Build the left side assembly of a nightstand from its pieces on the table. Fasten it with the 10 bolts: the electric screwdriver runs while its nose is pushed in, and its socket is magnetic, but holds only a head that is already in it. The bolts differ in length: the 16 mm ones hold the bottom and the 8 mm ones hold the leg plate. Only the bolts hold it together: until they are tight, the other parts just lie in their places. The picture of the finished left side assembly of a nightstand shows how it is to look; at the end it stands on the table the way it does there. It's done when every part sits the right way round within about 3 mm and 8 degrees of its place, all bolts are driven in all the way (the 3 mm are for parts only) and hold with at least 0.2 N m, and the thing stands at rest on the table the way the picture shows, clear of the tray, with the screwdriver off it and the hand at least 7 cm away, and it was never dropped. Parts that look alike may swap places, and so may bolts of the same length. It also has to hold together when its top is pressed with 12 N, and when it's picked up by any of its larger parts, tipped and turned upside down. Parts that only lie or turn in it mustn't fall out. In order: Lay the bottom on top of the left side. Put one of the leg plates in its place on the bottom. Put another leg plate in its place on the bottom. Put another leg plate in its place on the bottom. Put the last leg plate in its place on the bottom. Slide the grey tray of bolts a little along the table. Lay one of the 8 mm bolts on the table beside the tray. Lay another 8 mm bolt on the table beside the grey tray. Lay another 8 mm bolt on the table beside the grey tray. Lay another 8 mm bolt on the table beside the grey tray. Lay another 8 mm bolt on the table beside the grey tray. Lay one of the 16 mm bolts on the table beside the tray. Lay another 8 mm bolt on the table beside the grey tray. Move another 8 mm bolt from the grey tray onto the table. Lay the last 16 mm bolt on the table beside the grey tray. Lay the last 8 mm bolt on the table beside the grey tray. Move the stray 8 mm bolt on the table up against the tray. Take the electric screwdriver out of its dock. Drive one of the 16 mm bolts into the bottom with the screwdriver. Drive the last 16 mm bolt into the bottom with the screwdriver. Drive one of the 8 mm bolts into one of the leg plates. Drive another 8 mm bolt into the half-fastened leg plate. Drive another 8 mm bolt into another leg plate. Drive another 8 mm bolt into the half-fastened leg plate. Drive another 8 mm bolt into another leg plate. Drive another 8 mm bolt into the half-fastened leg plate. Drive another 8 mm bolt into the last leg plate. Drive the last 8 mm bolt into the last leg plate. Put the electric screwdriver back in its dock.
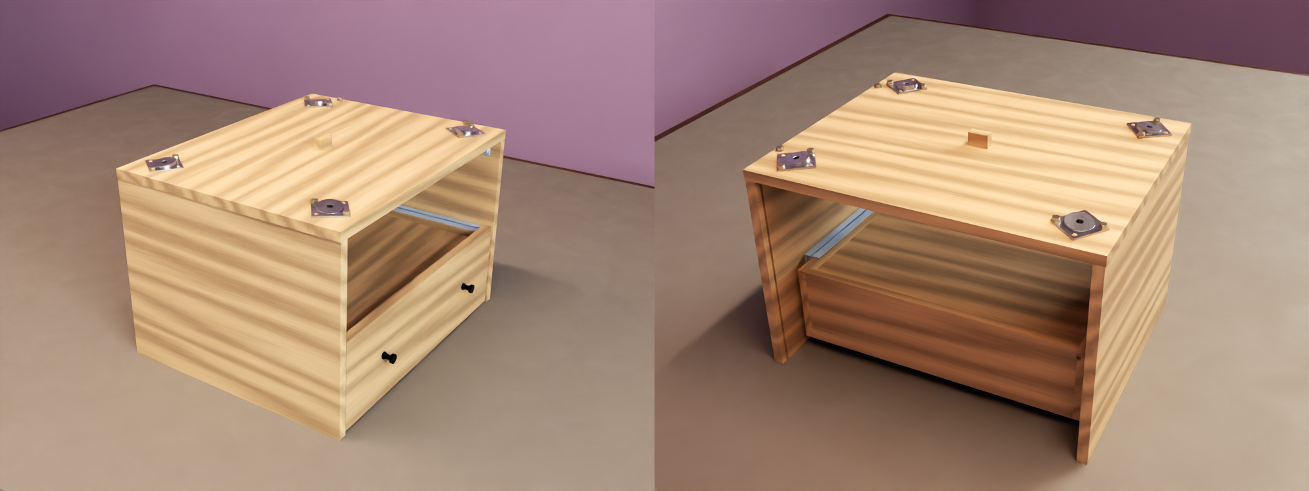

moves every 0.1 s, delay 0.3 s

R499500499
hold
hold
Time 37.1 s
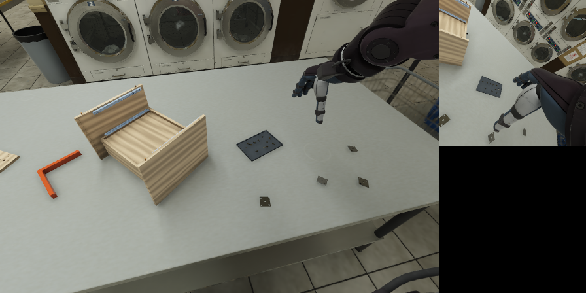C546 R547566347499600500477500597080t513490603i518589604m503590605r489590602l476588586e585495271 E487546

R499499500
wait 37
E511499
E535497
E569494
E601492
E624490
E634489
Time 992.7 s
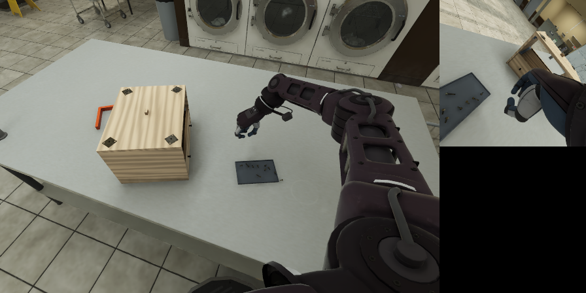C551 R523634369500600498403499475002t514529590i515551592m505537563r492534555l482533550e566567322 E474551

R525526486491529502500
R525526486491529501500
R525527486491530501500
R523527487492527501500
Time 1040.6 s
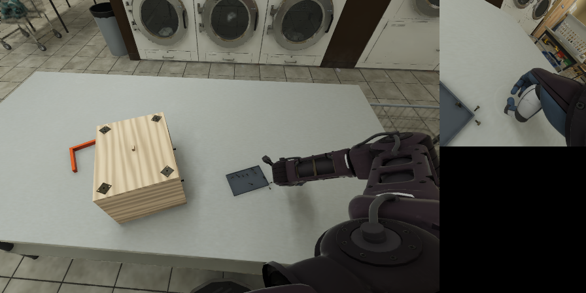C551 R562668347494599509587500549002t515529591i515550592m505537562r492534555l482533550e584576306 E474551

hold
hold
hold
hold
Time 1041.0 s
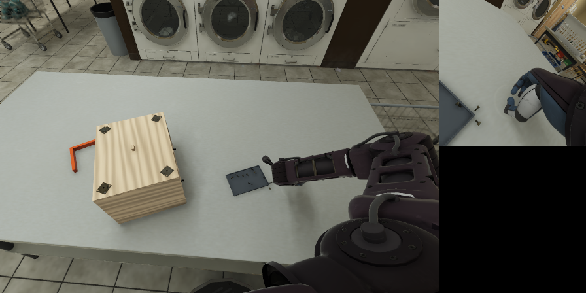C551 R561668347494599509587500549002t515529591i515550592m505537562r492534555l482533550e583576306 E474551

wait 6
Re504503499
hold
Re506505498
R499498500
Re506506498
Re507506497
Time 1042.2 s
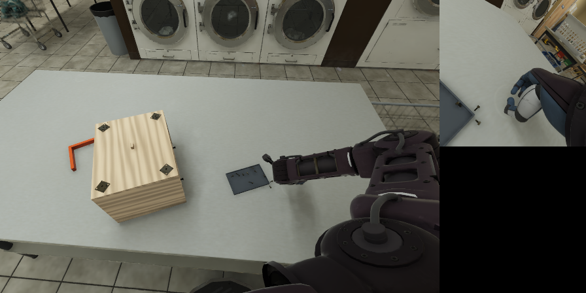C551 R561665347494599510587500549002t515529591i515550592m505537562r492534555l482533550e584574306 E474551

hold
Re507506497
Re508509497
Re508510497
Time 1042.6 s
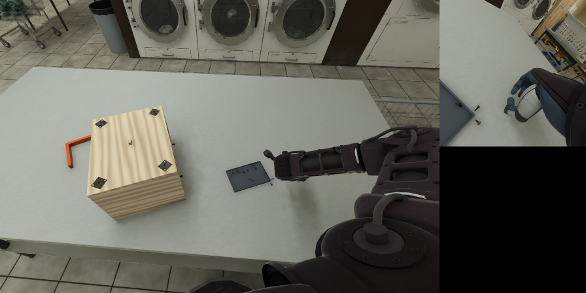C551 R561659347494599510587500549002t515529591i515550592m505537562r492534555l482533550e587571305 E474551

Re507508497
Re506508496
Re506508496
hold
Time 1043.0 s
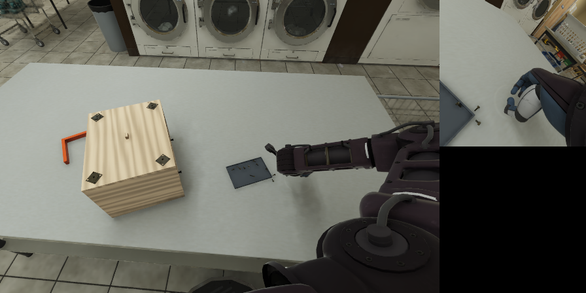C551 R561651347494599510587500549002t515529591i515550592m505537562r492534555l482533550e589566304 E474551

hold
hold
Re502501503
hold
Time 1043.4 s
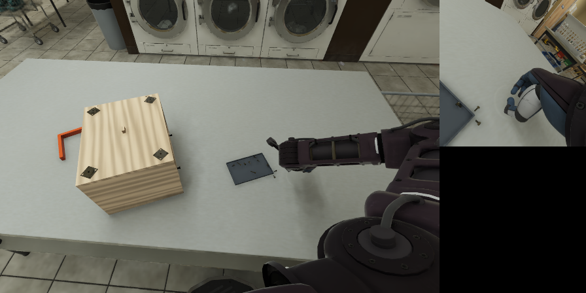C551 R561646347494599510587500549002t515529591i515550592m505537562r492534555l482533550e591564303 E474551

hold
hold
Re502501503
hold
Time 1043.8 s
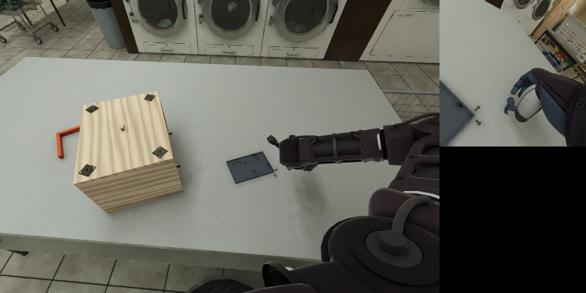C551 R561643347494599510587500549002t515529591i515550592m505537562r492534555l482533550e591562303 E474551

R500500500
hold
hold
hold
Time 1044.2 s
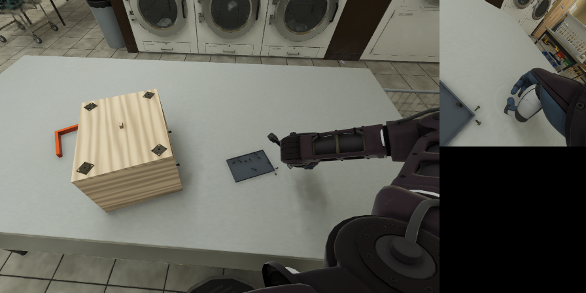C551 R561641347494599510587500549002t515529591i515550592m505537562r492534555l482533550e592559304 E474551

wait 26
R495501501501498501500
R483506508504493502500
R472511515506488504500
R468513519506485505500
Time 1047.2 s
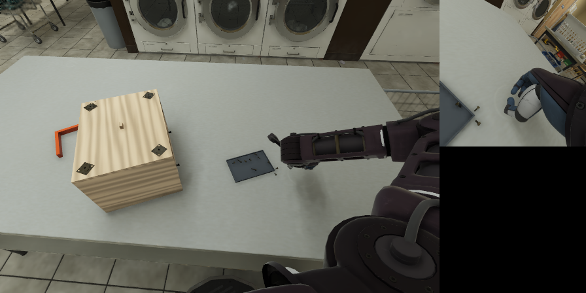C551 R561641347494599510587500549002t515529591i515550592m505537562r492534555l482533550e592559304 E474551

R467513519506483505500
R467512518506482504500
R469512515505483504500
R477511511504488503500
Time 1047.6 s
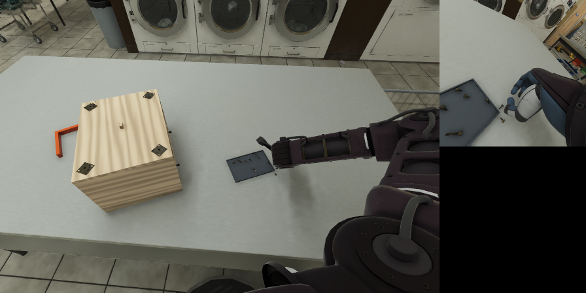C551 R550646354486598515577501564002t515529591i515550592m505537562r492534555l482533550e588563307 E474551

R486510506502494502500
R493505502501498501500
hold
hold
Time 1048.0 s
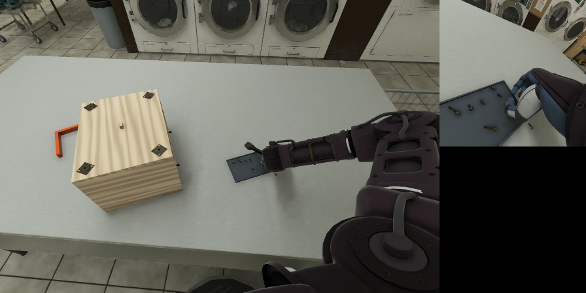C551 R539651360478596518562500578002t515529591i515550592m505537562r492534555l482533550e582567311 E474551

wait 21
R499500500
R497500501
R496500502500499500500
R495500503
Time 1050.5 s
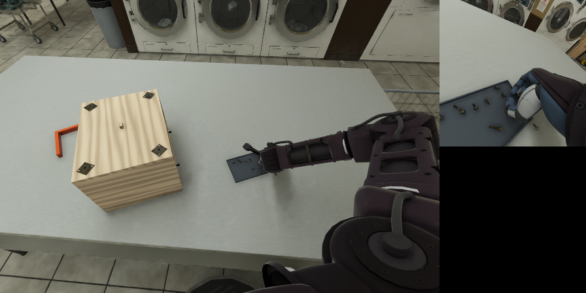C551 R537652360478596518562500579002t515529591i515550592m505537562r492534555l482533550e581568312 E474551

R495500503
R495500502
R497501501500499499500
R498502500e497499503
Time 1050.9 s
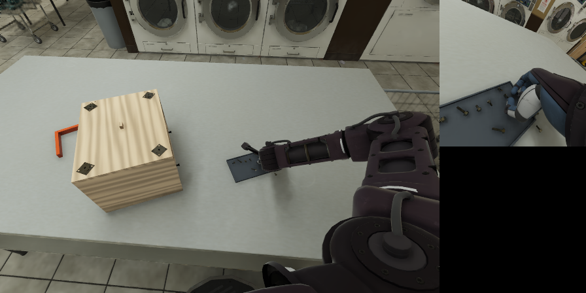C551 R536652361477596518561500579002t515529591i515550592m505537562r492534555l482533550e580569312 E474551

R499502500500500500500
R498502500
R499502499
R499502499
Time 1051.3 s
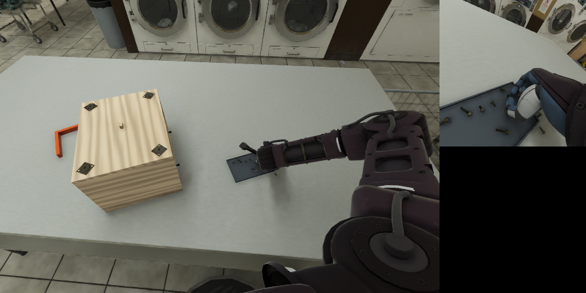C551 R535653362478596517560499580002t515529591i515550592m505537562r492534555l482533550e579569313 E474551

R500502500
R499503500
hold
R500499499
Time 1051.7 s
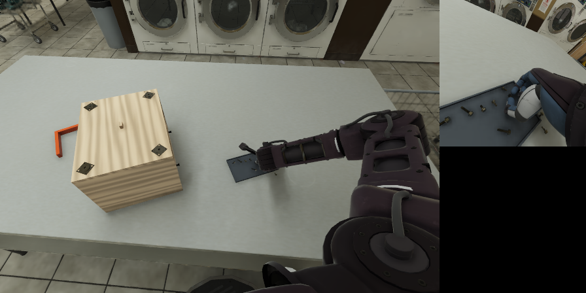C551 R535654362478596517560500580002t515529591i515550592m505537562r492534555l482533550e578569314 E474551

hold
hold
hold
hold
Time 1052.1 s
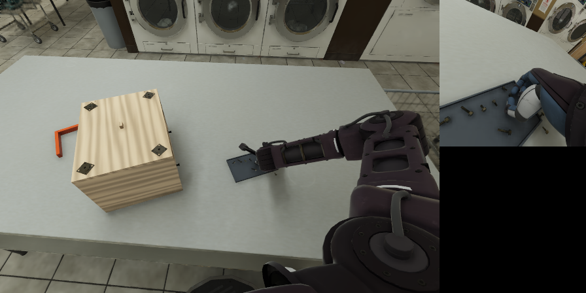C551 R535654362478596517560500580001t515529590i515550592m505537562r492534555l482533550e578570314 E474551

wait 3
R500500499
Rt500505500i500495500
hold
Ri501494500
Rt500503500i501496499
R499501499t500503500
Rt500500499
R500500500t500502498i500496497m500500498r500500498l500500498
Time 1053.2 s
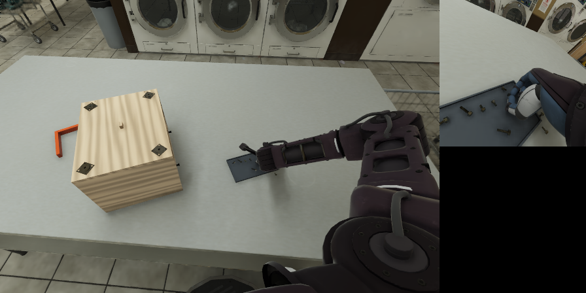C551 R535654362478596517560500580000t515533591i516545592m505537562r492534555l482533550e578570314 E474551

Rm501500497
Rr500500497l500500498
R499500499m500500497l500500498
Rr500500498
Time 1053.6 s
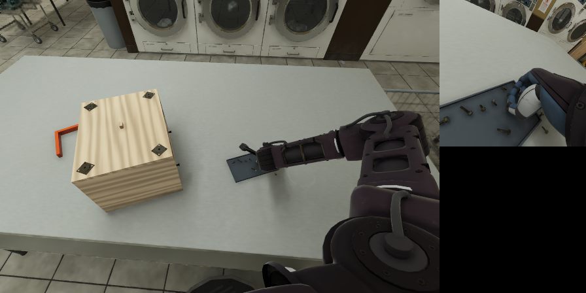C551 R535654362478596517560500580000t515533590i516544592m505537561r492534555l482533549e578570314 E474551

Rm500500498r500500498l500501498
Rm500500498
Rr500501498
hold
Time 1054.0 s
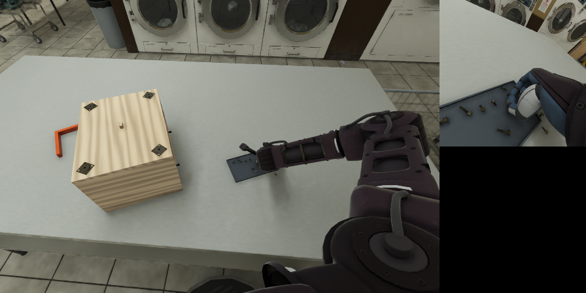C551 R535654362478596517560500580000t515533590i516544592m505537557r492534552l482533546e578570314 E474551

Re511524480
hold
R504499500
R501496501i501496499
R499493500
R500492498
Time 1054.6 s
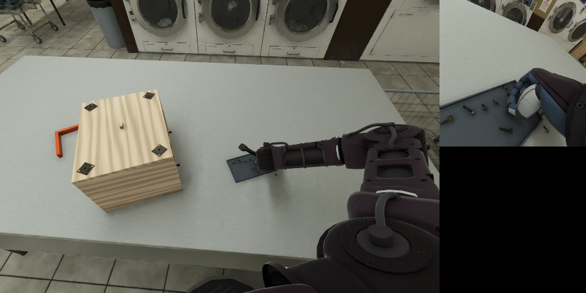C551 R535655362478596517560500580000t515533590i516544591m505537556r492535550l482534545e581575309 E474551

R503492496i500497498
R506493494t501504498
R506494494
R504496496
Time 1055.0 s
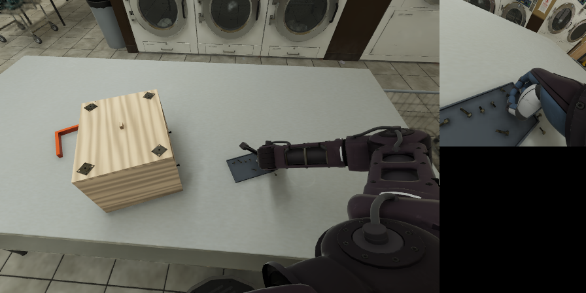C551 R535653362478596517560500580000t514533590i516543592m505537556r492535550l482534545e582575308 E474551

hold
hold
hold
hold
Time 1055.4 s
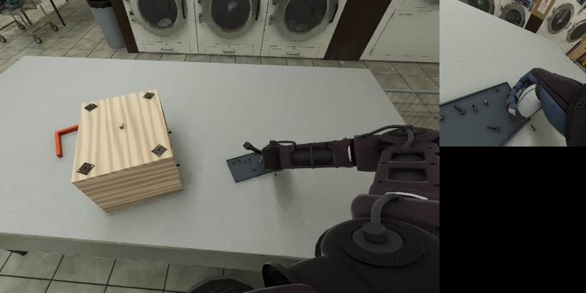C551 R538650360478596517560499580000t515533590i516544592m505537556r492535550l482534545e584573307 E474551

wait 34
R496500494498493499500
R491500486495481497500
R487499481492473496500
R486499479491471496500
R487499480492471497500
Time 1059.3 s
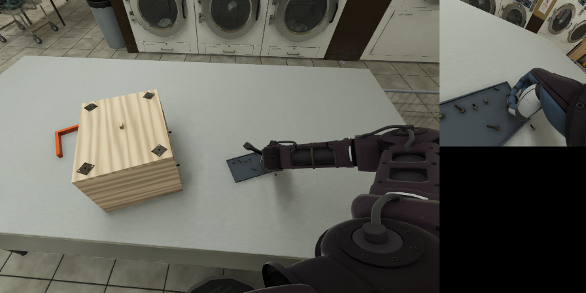C551 R537650359478596516558500582000t515533590i516544592m505537556r492535550l482534545e585572307 E474551

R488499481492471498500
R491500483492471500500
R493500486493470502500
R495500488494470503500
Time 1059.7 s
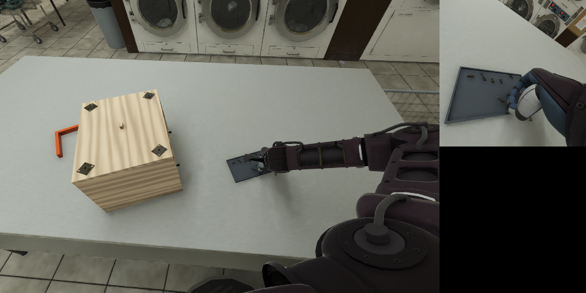C551 R532651350481598496521508597000t515533590i516544592m505537556r492535550l482534545e588569305 E474551

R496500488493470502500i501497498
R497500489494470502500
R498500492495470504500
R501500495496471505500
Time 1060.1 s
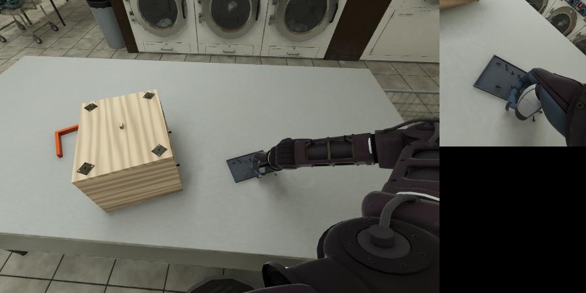C551 R529651343486597478478518596000t515534590i516543591m505537556r492535550l482534545e590565304 E474551

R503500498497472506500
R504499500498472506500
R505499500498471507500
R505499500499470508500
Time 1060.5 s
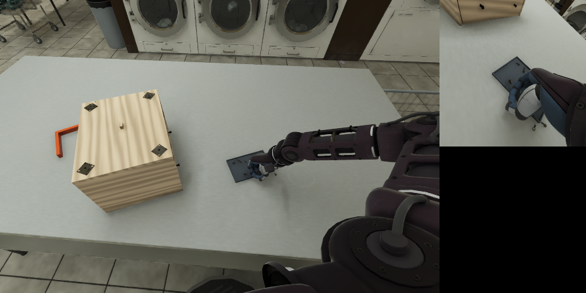C551 R529651339493594466440523576000t515534590i517543591m505537556r492535550l482534545e589563306 E474551

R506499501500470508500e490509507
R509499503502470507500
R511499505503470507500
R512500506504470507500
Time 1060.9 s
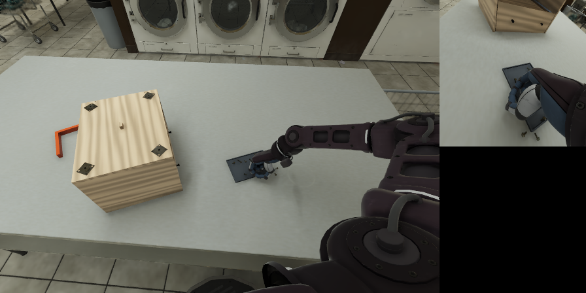C551 R532651339499593462413518545000t515534590i517543591m505537556r492535550l482534545e587566307 E474551

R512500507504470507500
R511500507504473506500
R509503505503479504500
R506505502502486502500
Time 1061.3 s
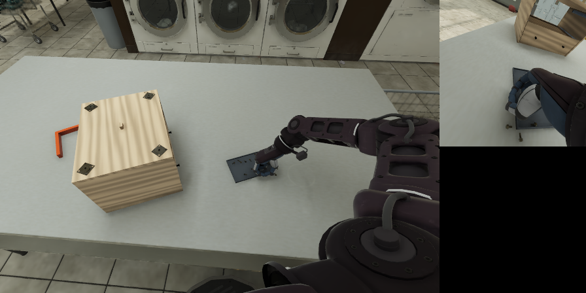C551 R537651341505594466400506504000t515534590i517543591m505537556r492535550l482534545e582570310 E474551

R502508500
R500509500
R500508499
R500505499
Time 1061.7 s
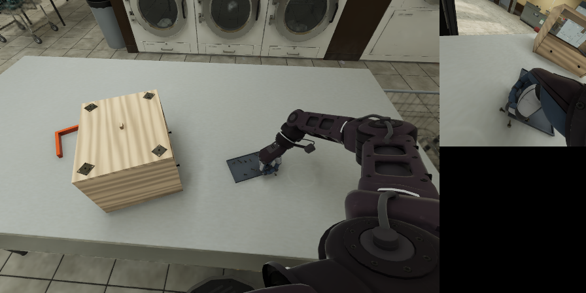C551 R542652344507596472404500473000t515534590i517543591m505537556r492535550l482534545e576574313 E474551

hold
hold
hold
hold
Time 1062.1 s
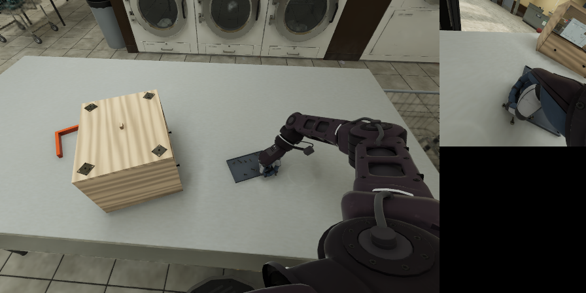C551 R542656344508596472404500472000t515534590i517543591m505537556r492535550l482534545e574576314 E474551

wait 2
Rt500501499i500499499m500500501r500500501
Rt499499500i499502500m500500504r500499502l500499502
Rt499497501i499505501m500500505r500498503l501498503
Ri499505501m500500505r500498503l500499504
Rt499496501m500500502r500500502l500501503
Rm500500502r500500502l500501502
hold
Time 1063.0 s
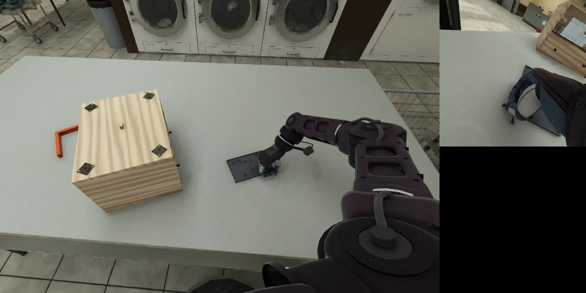C551 R542656344508596473404500472000t515533590i516545591m505536559r492534552l482533547e574576314 E474551

Rr500500501
Rr500501501
hold
Ri499501500
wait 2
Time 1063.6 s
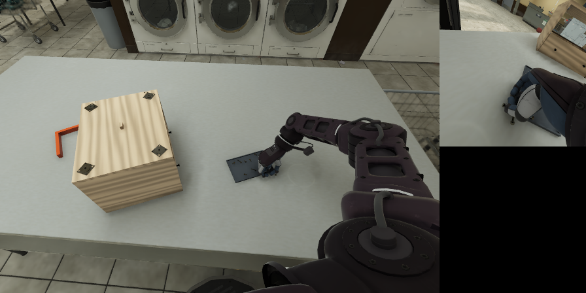C551 R542656344508596473404500472000t515530590i516548592m505536562r492534555l482533550e574576314 E474551

hold
R499501500
hold
Ri500501500
Rt499499501
hold
hold
hold
hold
hold
Rt499500501
hold
Ri499500500
hold
hold
hold
hold
hold
hold
hold
Rt498499501
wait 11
Ri500500501
hold
hold
hold
Ri499500500
hold
hold
hold
hold
Rt499500501
hold
hold
hold
Ri500500499
hold
hold
hold
hold
hold
hold
hold
hold
Ri499500501
hold
hold
Rt499499500
R499498499
R499494499t498498500i499501500e504493501
R497486504502503500500t499497500i499502499
R492479509504507500500t501499500i500502499
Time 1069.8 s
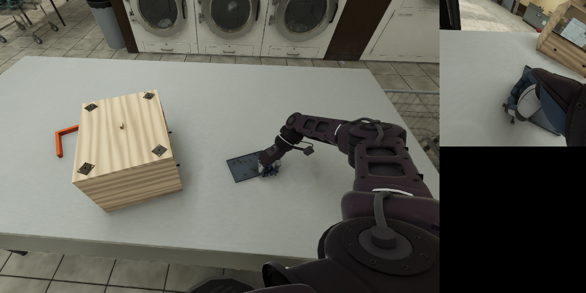C551 R542656344508596473404500472000t515531591i515548592m505536562r492534556l482533550e574576314 E474551

R487474516506512500500i500501500
R483471523509517501500
R481469527511519501500
R481469526511520500500
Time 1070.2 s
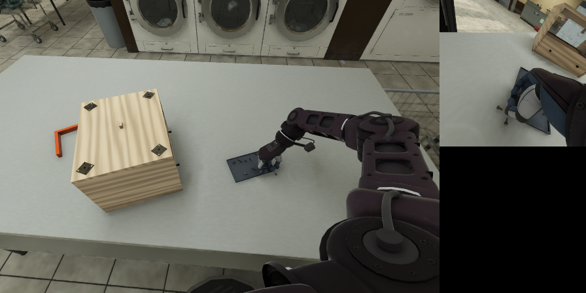C551 R541650346507597475403501477002t513528591i515550591m505536562r492534556l482533550e577571313 E474551

R480469526511520500500
R480470526511520501500
R484477519508515501500
R492488508504507501500
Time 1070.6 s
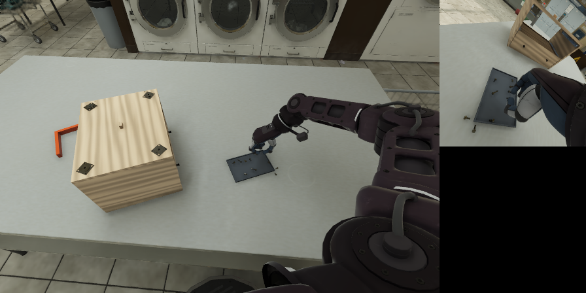C551 R533638357502599488400502503002t515529591i515550592m505536562r492534556l482533550e582565312 E474551

R498497501
hold
hold
hold
